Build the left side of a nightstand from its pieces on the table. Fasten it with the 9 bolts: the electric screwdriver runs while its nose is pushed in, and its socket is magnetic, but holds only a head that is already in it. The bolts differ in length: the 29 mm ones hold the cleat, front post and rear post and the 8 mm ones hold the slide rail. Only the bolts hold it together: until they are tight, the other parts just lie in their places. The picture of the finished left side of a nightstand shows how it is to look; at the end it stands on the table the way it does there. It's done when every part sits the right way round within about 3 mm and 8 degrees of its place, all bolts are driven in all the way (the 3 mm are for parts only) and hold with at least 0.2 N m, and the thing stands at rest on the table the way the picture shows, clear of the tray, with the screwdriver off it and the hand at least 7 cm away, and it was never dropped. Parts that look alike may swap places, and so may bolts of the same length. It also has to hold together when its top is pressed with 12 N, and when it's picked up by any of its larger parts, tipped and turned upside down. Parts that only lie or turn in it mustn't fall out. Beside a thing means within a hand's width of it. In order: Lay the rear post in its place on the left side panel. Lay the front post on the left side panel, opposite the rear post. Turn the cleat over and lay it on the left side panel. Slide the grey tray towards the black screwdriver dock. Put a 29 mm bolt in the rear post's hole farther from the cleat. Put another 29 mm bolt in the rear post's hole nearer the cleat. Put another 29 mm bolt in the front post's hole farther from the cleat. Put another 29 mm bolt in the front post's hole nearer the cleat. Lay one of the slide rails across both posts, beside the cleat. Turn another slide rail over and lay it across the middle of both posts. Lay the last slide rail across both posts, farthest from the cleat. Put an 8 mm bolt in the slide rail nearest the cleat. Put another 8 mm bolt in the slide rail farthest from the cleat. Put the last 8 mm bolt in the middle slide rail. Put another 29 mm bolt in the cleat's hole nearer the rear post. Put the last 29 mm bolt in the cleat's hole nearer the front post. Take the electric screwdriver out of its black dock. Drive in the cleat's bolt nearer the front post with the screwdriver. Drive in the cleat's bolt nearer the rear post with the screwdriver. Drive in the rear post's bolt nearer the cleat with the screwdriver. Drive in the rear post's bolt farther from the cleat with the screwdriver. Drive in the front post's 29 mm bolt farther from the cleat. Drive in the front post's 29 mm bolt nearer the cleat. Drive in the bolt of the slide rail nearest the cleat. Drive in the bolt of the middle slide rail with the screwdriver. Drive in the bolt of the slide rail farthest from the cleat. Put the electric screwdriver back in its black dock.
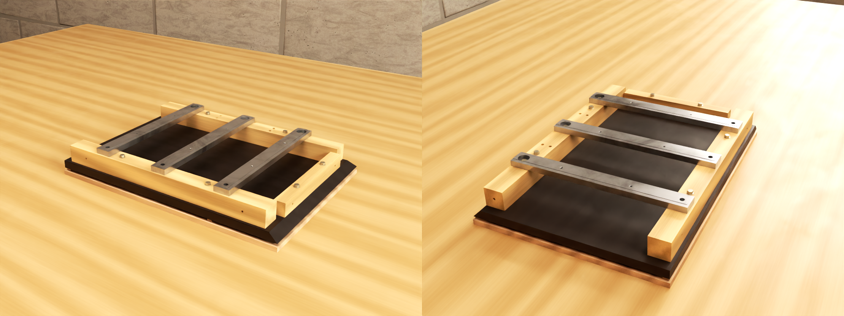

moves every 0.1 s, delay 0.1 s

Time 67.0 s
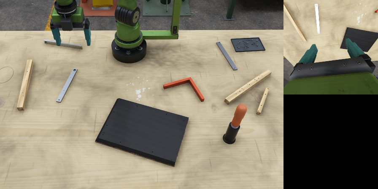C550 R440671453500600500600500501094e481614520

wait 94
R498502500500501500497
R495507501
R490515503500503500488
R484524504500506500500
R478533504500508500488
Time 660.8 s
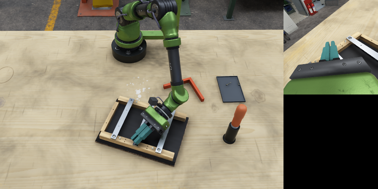C550 R493728388430537439435500576005e519648471

R500502500
hold
hold
hold
hold
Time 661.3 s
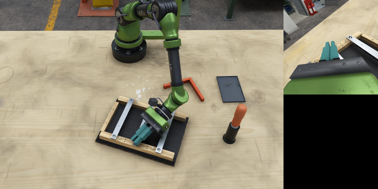C550 R493729388430537439435500576005e519649471

hold
hold
hold
hold
hold
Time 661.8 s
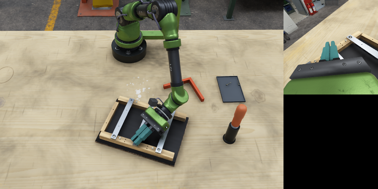C550 R493729388430537439435500576005e519649471

hold
hold
hold
hold
hold
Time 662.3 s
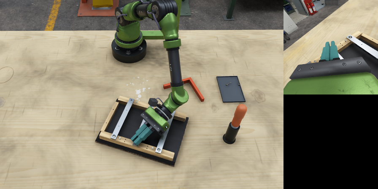C550 R493729388430537439435500576005e519649471

hold
hold
hold
hold
hold
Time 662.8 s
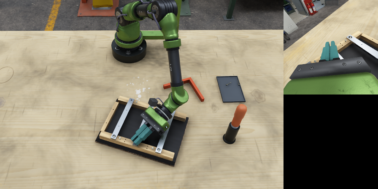C550 R493729388430537439435500576005e519649471

R500500500500500500514
R500500500500500500507
hold
hold
hold
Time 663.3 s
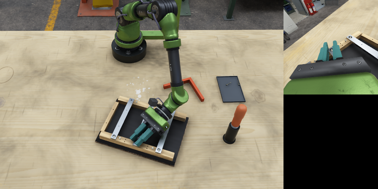C550 R493729388430537439435500576017e519649471

hold
hold
hold
hold
hold
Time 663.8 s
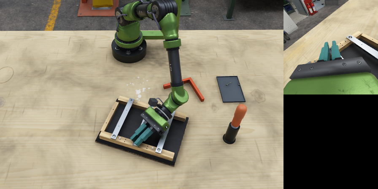C550 R493729388430537439435500576012e519649471

hold
hold
hold
hold
hold
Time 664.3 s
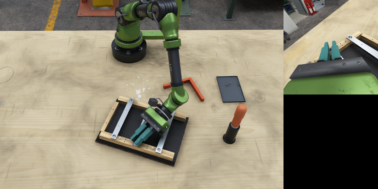C550 R493729388430537439435500576012e519649471

hold
hold
hold
hold
hold
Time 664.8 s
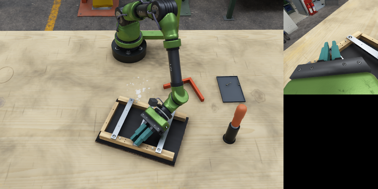C550 R493729388430537439435500576012e519649471

hold
hold
hold
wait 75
R500497500
R500493500
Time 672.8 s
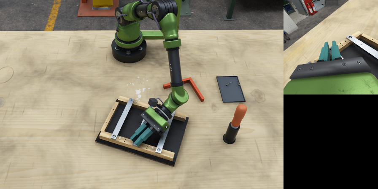C550 R493729388430537439435500576012e519649471

R500486500
R501481501
R507479505502500497500
R514480511505501494500
R523483518508501491500
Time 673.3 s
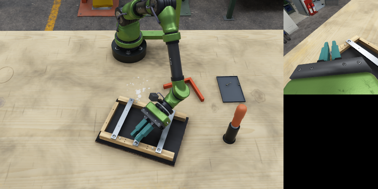C550 R494722389430539440435500576012e517643474

R532488523511500488500
R538491527513500485500
R541492530514501483500
R542494533514501482500
R543496535515501482500
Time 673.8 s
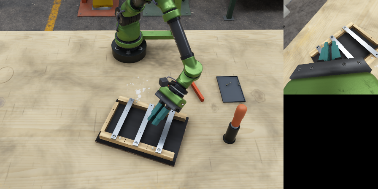C550 R513715403444568452436501576012e510630485

R544499536516501481500
R545500537517501480500
R545500538517501480500
R545500539517501480500
R545502538517502479500e489499496
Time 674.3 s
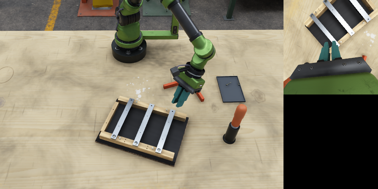C550 R534714421469591474436500577012e506627488

R546505536517502478500
R547507535518501478500
R548508536518501478500
R546511535517501479500
R543515535516501479500
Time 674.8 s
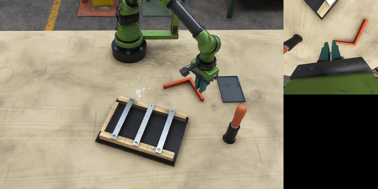C550 R561717443510599508438500579012e501628483

R540519533515501480500
R538521531514501481500
R537525529514501482500
R535527529513501483500
R530526526512501485500
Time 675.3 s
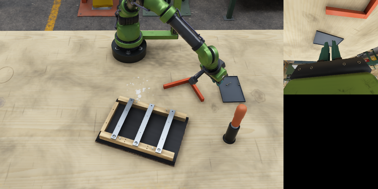C550 R582727459542585533439500579012e500639470

R525523523510501487500
R518517516507501491500
R512511510504501494500
R506505504502501497500
hold
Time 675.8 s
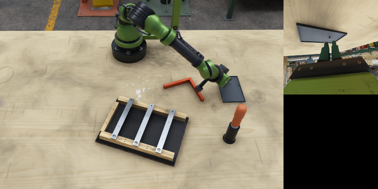C550 R592736469556571542440500580012e499650462

hold
hold
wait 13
R503502502
R506505504
R509508507
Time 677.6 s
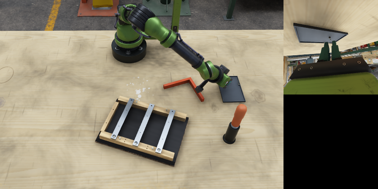C550 R593737469556571542440500580012e500650461

R512510510500501500500
R511510508
R506509504
R502507500
R500504500
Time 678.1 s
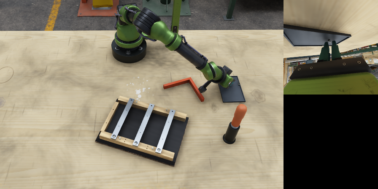C550 R597742473557571542441499581012e504653461

R500502500
R499501500500500500488
hold
hold
hold
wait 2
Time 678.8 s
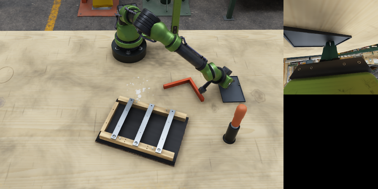C550 R597742472557571542441500581002e504654460

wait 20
R501498501
R500493500
R498484499
R494479497499501501500
R486477492497503504500
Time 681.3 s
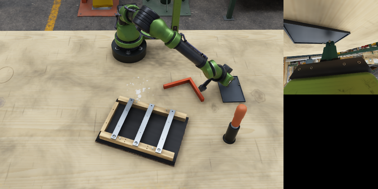C550 R597738472557571542441500581002e503652462

R477477485496505507500
R467478479494507510500
R459480476493509512500
R455482477493510513500
R452484476493510514500
